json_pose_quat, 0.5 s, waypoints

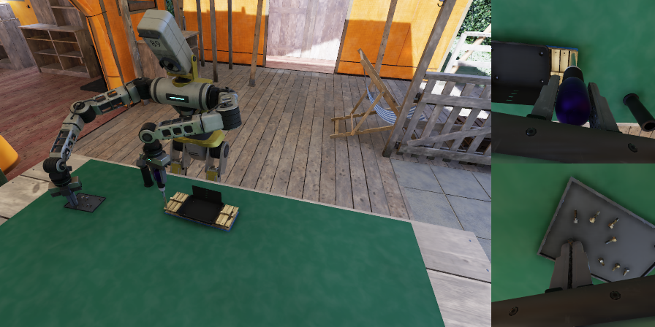R 543 -341 15, 0 0 -100, -72 70 0, 2. L 451 82 196, 0 0 -100, -16 -99 0, 35. Base. Camera 1111 638 852, -78 -23 -59, -30 95 2
{"right": {"position": [0.543, -0.341, 0.015], "rotation": [0.001, -0.388, 0.922, 0.002], "gripper": 0.002}, "left": {"position": [0.451, 0.082, 0.196], "rotation": [0.002, -0.997, 0.081, -0.002], "gripper": 0.035}, "base": [0.000, 0.000, 0.000]}

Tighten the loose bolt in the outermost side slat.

{"right": {"rotation": [0.000, -0.384, 0.923, 0.002], "gripper": 0.000}, "left": {"position": [0.450, 0.081, 0.187], "gripper": 0.000}}
